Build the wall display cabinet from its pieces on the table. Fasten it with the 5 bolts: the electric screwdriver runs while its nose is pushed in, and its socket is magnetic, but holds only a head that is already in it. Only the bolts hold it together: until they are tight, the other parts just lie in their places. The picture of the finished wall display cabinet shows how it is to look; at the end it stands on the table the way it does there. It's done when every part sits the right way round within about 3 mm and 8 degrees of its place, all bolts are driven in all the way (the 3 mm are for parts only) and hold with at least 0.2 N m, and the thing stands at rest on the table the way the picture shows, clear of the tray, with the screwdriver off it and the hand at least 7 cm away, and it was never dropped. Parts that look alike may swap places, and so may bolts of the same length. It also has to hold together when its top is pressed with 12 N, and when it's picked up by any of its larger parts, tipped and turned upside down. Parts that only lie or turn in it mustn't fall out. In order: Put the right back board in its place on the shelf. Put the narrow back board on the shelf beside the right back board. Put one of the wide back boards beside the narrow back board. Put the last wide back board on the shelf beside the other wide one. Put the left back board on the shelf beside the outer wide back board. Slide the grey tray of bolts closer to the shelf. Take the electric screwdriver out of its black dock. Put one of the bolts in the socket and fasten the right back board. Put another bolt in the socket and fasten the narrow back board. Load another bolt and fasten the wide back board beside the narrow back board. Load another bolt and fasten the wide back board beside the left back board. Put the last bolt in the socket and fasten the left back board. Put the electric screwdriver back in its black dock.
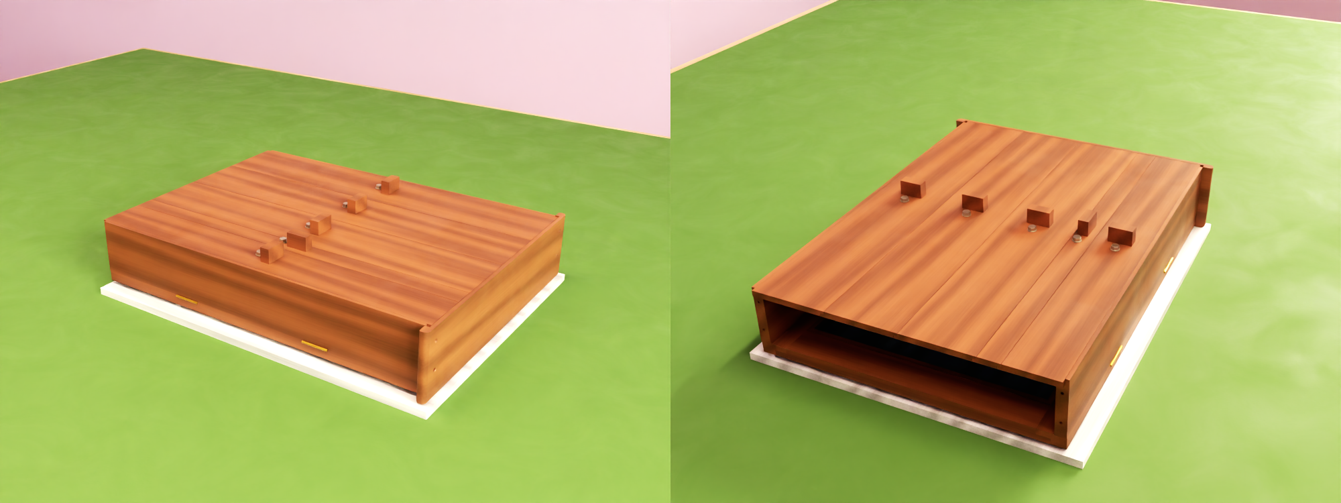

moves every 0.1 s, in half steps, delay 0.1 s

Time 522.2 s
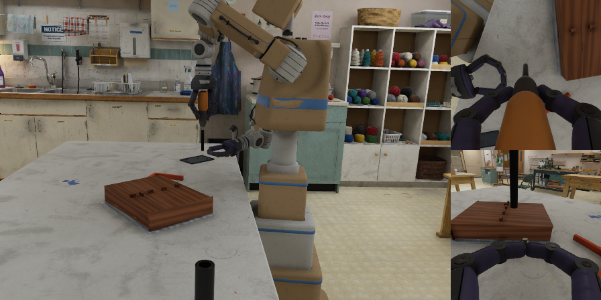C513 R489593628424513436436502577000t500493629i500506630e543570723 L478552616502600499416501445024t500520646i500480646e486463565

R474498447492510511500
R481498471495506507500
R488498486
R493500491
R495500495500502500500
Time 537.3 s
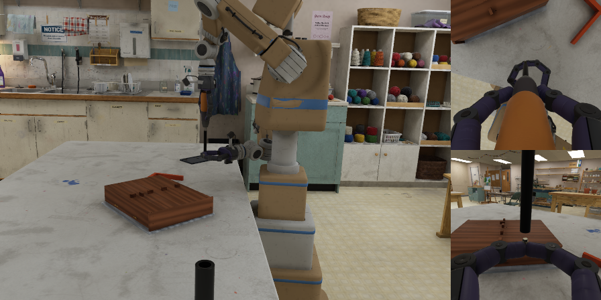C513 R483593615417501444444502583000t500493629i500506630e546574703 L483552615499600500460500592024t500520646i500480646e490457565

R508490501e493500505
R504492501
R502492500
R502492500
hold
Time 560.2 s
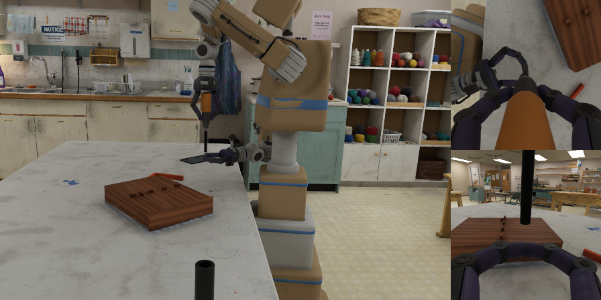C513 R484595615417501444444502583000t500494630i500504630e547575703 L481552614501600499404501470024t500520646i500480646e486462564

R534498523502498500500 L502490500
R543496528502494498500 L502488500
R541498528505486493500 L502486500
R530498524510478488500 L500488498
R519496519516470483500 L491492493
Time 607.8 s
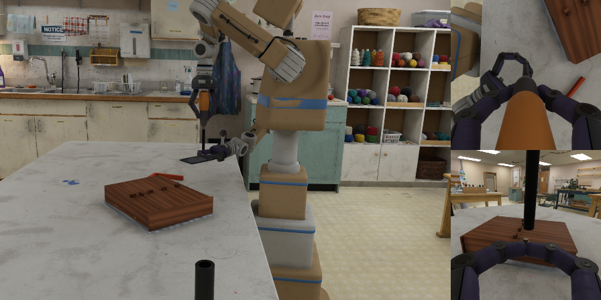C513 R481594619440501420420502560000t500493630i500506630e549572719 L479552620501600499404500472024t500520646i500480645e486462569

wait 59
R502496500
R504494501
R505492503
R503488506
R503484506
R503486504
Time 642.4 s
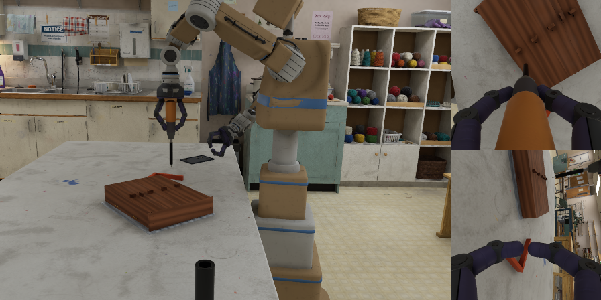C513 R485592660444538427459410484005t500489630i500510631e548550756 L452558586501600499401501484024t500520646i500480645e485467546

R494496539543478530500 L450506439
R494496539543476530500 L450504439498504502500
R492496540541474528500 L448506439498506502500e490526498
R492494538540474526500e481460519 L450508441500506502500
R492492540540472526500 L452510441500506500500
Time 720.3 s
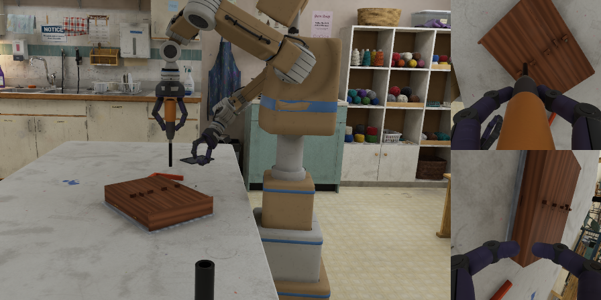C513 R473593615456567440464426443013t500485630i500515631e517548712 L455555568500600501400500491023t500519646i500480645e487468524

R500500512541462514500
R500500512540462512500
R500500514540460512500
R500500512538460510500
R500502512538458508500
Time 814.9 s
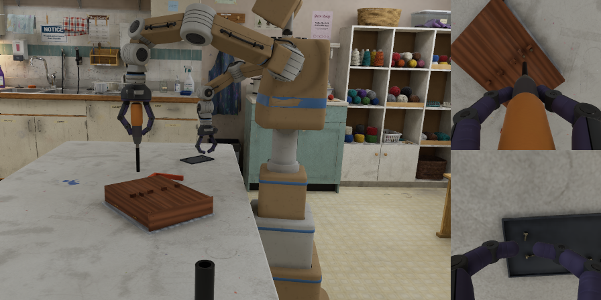C513 R476616740504600494421500439014t500484630i500515631e515515757 L430558561500600501400500494023t500519645i500479645e482478540

R502526500500504502500
R504520499502504502500
R504508499
R502500500500500500500
hold
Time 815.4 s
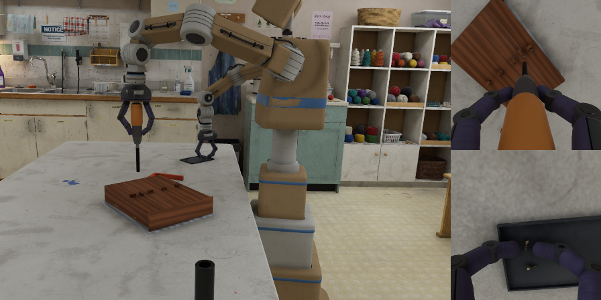C513 R476622740504600495419500441014t500484630i500515631e515519755 L430558561500600501400500494023t500519645i500479645e482478540

hold
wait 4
R502498500
R502502500
R502504500
R500504498
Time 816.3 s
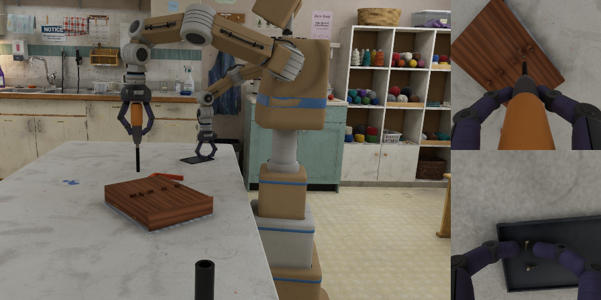C513 R476623741504600495419500441014t500484630i500515631e515519755 L430558561500600501400500494023t500519645i500479645e482478540

R500506498
R502496500
hold
hold
hold
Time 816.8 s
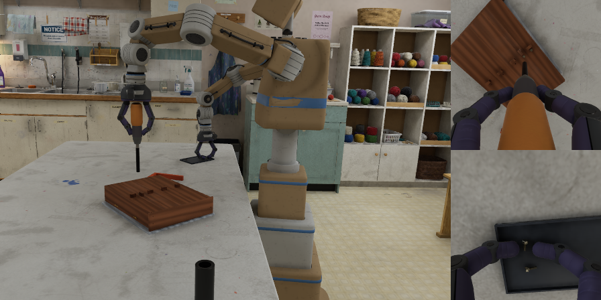C513 R476623741504600495419500441014t500485630i500515631e514520755 L430558560500600501400500494023t500519645i500479645e482478540

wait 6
R502498498t500505500i500495500
R502500498
R502504500t500505500i500495500
Rt500503500i500495500
Rt500503501i500496501
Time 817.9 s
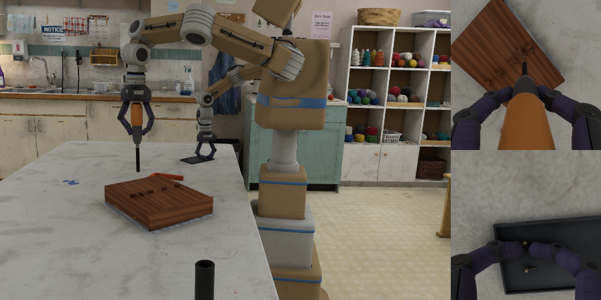C513 R476624740504600495419500441005t500489629i500511630e514520754 L430558560500600501400500494023t500519645i500479645e482478540

Ri500496501
Rt500503501i500496501
Rt500499500i500500501
Rt500501498i500496497
hold
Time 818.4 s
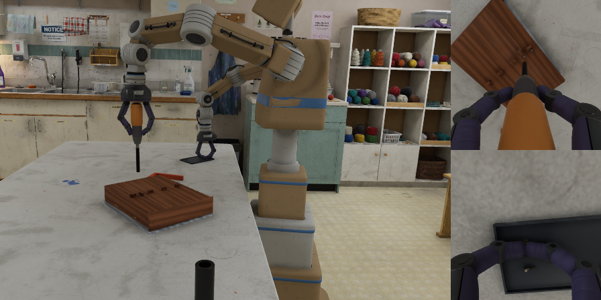C513 R476623740504600495419500441000t500492630i500506631e514520754 L430558560500600501400500494023t500519645i500479645e482478540

Rt500503499i500496498
Ri500495498
Rt500504499
Ri500493497
Rt500505498
Ri500492496 Li500540477
Rt500505497i500491495
Rt500506497i500490495
Ri500489494
Rt500507496
Ri500488493
Rt500508495i500487492
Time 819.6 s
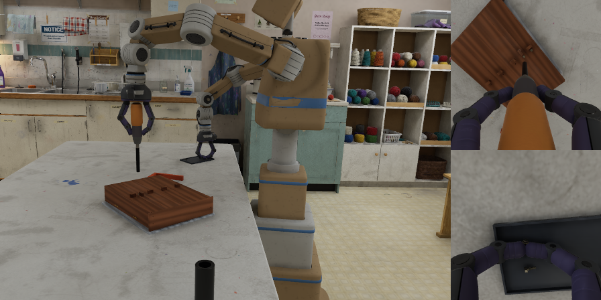C513 R476624740504600495419500441000t500492629i500506630e514520754 L430558560500600501400500494023t500519645i500479645e482478540

R504498499
R502494502i500486492
R502490502i500487492
R502484500t500506497i500490494
R502474500t500504498i500494496
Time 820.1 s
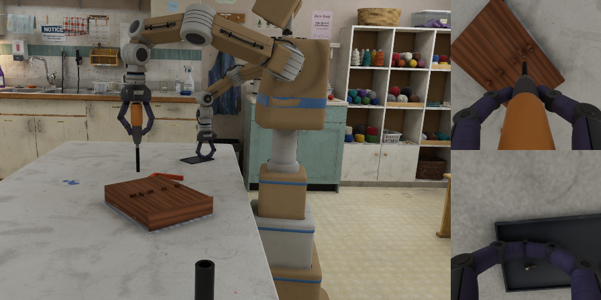C513 R476623741504600495419500441000t500492629i500505630e514520755 L430558561500600501400500494023t500519645i500479645e482478540

R502468500t500502499i500496498
R504466497i500495497
R502470498t500503498
R502482500t500504498i500494496
Rt500504497i500493495
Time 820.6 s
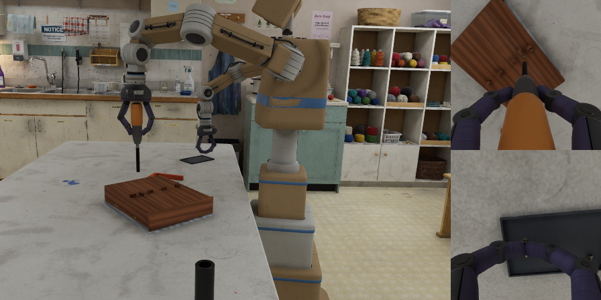C513 R476616741504600495419500441000t500492630i500506630e516516757 L430558560500600501400500494023t500519645i500479645e482478540

Rt500505497i500492495
hold
Ri500493495
Rt500504497
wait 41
Rt500504498
hold
hold
hold
hold
hold
hold
hold
hold
hold
hold
hold
hold
R502494498 L504494499
R501482496498504500500 L507480503
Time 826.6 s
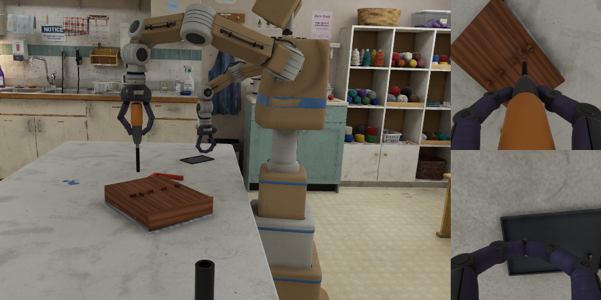C513 R476616741504600495419500441000t500492630i500506630e516516757 L430558561500600501400500494023t500519645i500479645e482478540

R501466492496506499500 L509462509e504474516
R502442488491512493500 L513444516e512456522
R502420484486518490500 L516432524e516446528
R501410480482524489500 L521436533e516450528
R504414473478526487500 L523450541
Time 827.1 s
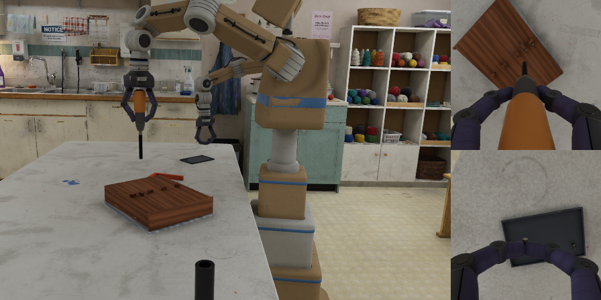C513 R475602738507599487413500450000t500492630i500505630e517510759 L432546565499600501400499494023t500519645i500479645e485469542

R504428461474526486500e498472502 L530464548502500500500e509476521
R502446449474526488500 L537478555e513478516
R500464433472526488500 L540486565
R500480421470524490500 L541490571
R498490411468524491500 L544494572
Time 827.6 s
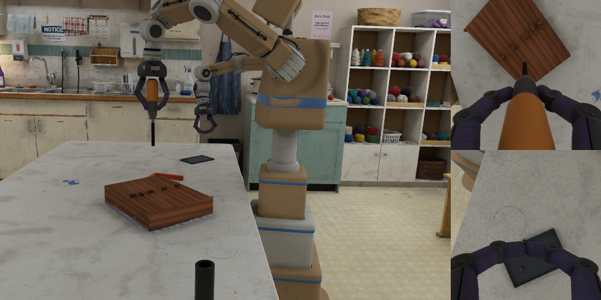C513 R476589727511593465405500470000t500492630i500505630e518505761 L440540577499600501400499494023t500519645i500479645e488461546

R500496407469526493500 L545496570502500500500
R500498409469526495500 L541500569e499494531
R499496413467524497500 L539502569e502486540
R499496413467524499500 L537500567
R498496411468526501500 L538498565502500500500
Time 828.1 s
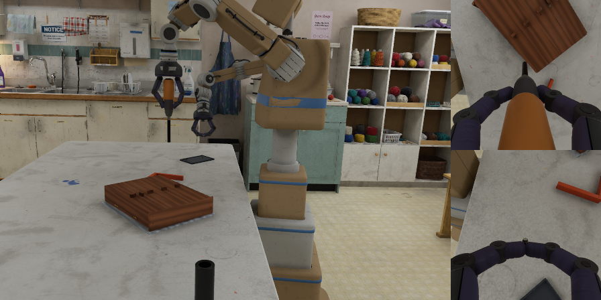C513 R475588702505577436400501494000t500492630i500505630e520514761 L451540599499600501400499494023t500519645i500479645e488459553

R500498411468526501500 L538496563
R502498407468526503500 L539496567t500472487
R503500402468526505500e519552493 L536500563
R503498402469526507500 L534506551502500502500
R503498402469526507500 L528512536t500472486
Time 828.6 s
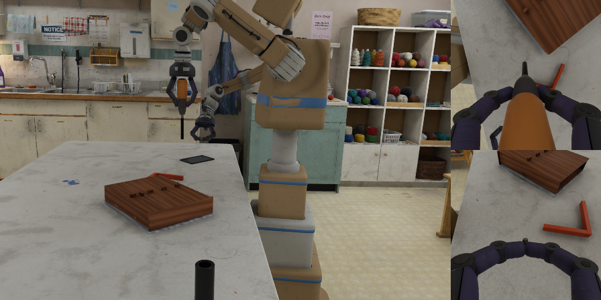C513 R475589677488557419401502516000t500493630i500505630e526526761 L460541616499600502400499493023t500519646i500480645e487459564

R501496401469526509500 L522518525e495508521
R497496403469526511500 L512518514
R496498406469528511500 L509518507
R497498403470528513500 L506510499
R499496401472528514500e518582432 L504502497
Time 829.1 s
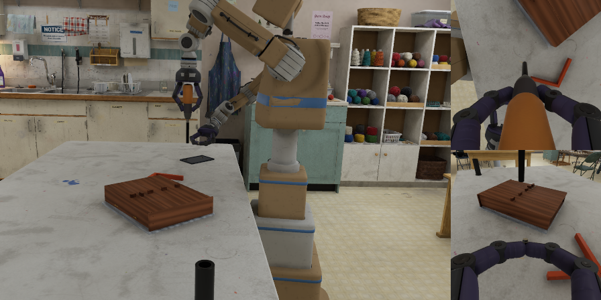C513 R474589652465532412407502537000t500493629i500505630e530543753 L464546622499600502400499494023t500519646i500479645e486461569

R496494408474526514500
R491494412474526514500
R481496418478524514500
R476502423482520513500i500493495
R479502445489514508500
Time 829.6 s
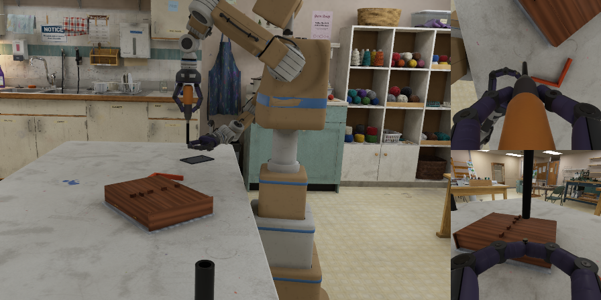C513 R470588628445506417417502555000t500493629i500505630e535562733 L464547621499600503400499494023t500519646i500479645e486462569

R487500468495508505500
R491500481
R494500489
R497498492500502500500
R499498494
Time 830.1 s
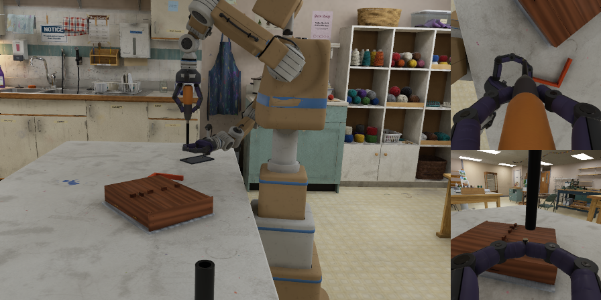C513 R467588621441501419419502559000t500493629i500505630e535567721 L464547621499600503400499494023t500519646i500480645e486462569

hold
hold
hold
R502498500
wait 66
R502496502
R503494504
R501490506
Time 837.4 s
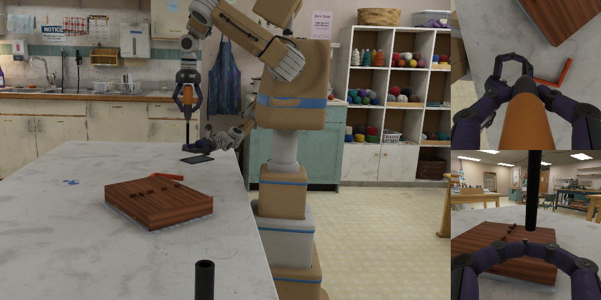C513 R466588621441501420420502559000t500493629i500505630e535567720 L464547621499600503400499494023t500519646i500480645e486462569

R501486506
R501486506
R503486506e491494509
hold
R502492500
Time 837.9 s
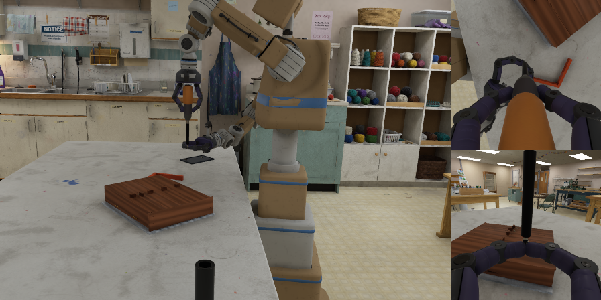C513 R466586622441501420420502559000t500493629i500505630e534566722 L464547621499600503400499494023t500519646i500479645e486462569

hold
R502494500
R504494499
hold
R502496498
